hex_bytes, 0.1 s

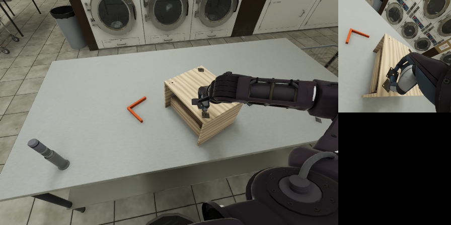R 124 461 400, 0 100 0, -13 0 99, 8, tips 14 25 91, 15 54 91, 5 38 53, -8 36 47, -18 35 43. Base. Head -26 51. Camera 713, 0 78 62, 100 0 0

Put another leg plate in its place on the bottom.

7FB7FE800800800800FFF80080080080080080080080080080080080080080080080C847800800800
